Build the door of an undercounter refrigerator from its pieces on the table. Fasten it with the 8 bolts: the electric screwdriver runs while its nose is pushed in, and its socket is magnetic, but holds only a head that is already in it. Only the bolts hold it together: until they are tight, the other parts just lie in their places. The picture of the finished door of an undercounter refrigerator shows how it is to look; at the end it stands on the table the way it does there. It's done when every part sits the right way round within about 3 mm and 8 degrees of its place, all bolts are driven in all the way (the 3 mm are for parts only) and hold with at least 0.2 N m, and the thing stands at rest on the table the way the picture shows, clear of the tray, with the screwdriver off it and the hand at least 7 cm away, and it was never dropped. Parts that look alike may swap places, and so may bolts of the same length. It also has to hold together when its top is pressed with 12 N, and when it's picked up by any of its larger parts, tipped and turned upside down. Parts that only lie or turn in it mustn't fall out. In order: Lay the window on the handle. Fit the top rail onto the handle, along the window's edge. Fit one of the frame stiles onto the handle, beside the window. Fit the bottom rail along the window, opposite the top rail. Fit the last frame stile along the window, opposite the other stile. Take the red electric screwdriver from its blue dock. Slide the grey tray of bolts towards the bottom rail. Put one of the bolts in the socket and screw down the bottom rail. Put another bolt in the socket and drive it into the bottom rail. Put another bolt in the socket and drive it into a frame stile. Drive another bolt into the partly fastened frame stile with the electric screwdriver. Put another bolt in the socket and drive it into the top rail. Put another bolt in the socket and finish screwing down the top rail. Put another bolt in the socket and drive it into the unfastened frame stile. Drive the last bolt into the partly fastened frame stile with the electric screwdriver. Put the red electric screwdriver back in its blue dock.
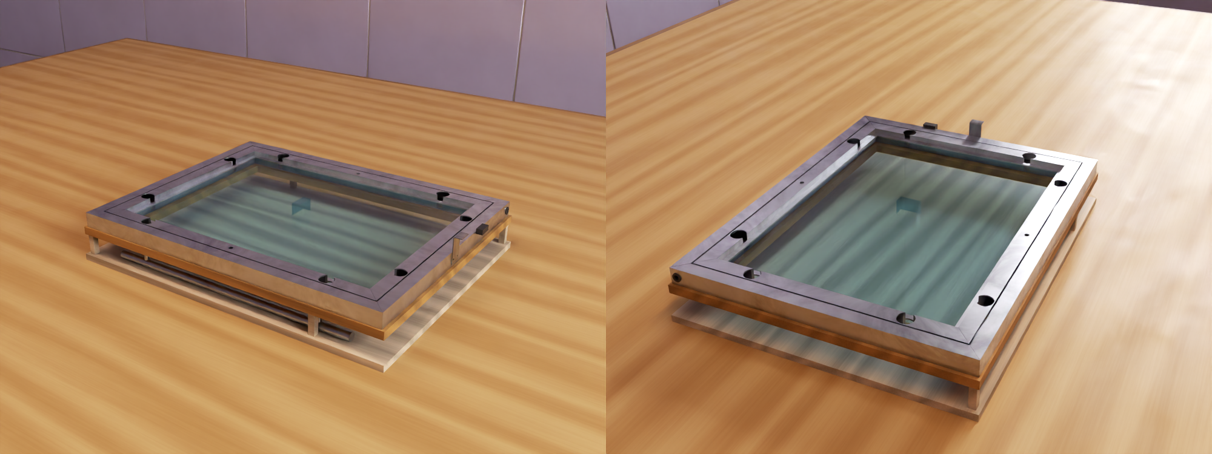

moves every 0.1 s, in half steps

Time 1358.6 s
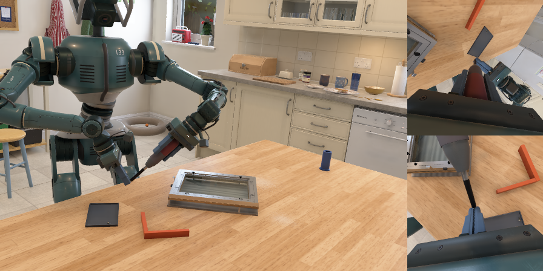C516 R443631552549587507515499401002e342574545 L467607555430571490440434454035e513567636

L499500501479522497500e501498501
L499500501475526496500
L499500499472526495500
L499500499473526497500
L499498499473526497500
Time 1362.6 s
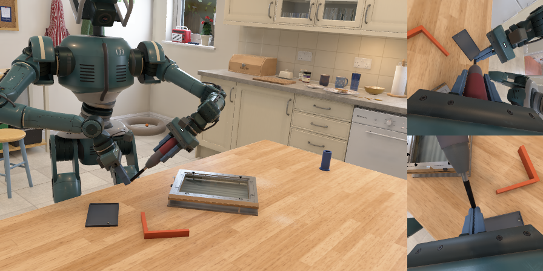C516 R443631552550586507515499401002e342574545 L467607555430571490442451565035e511570636

hold
hold
hold
hold
hold
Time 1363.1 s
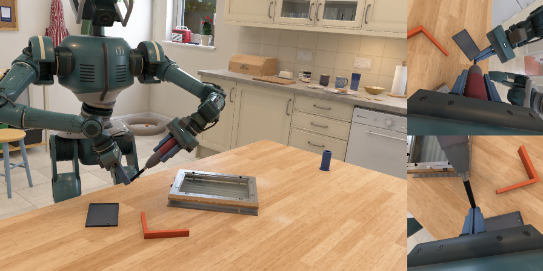C516 R443631552550586507515499401002e342574545 L467607555430571490442451565035e511570636

hold
hold
hold
hold
hold
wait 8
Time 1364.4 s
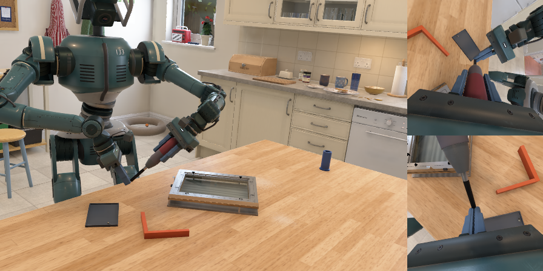C516 R443631552550586507515499401002e342574545 L467607555430571490442451565035e511570636

hold
hold
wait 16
R501500501500500500515
R501500501500500500508
R500500500
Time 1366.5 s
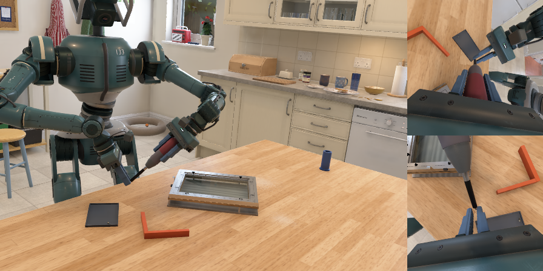C516 R444631553550586507515499401012e342574545 L467607555430571490442452565035e511570636

hold
hold
hold
hold
hold
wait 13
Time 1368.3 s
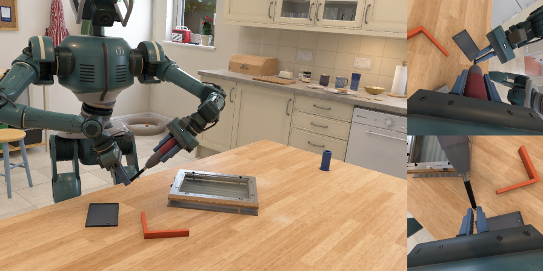C516 R444631552550586507515499401009e342574545 L467607555430570490442451565035e511570636

hold
hold
hold
hold
hold
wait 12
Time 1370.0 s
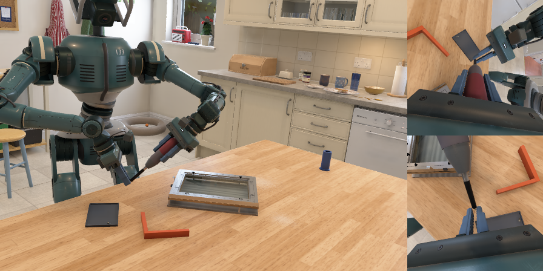C516 R444631552550586507515499401009e342574545 L467607555430570490442451565035e511570636

hold
hold
hold
hold
hold
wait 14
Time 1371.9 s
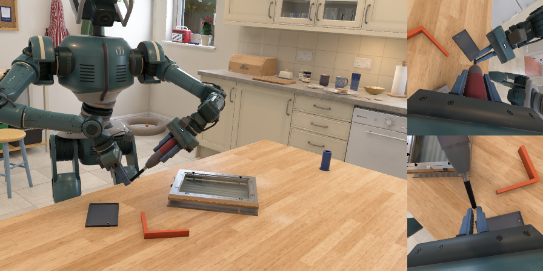C516 R444631552550586507515499401009e342574545 L467607555430570490442451565035e511570636

hold
hold
hold
hold
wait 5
R499502501 L503496500
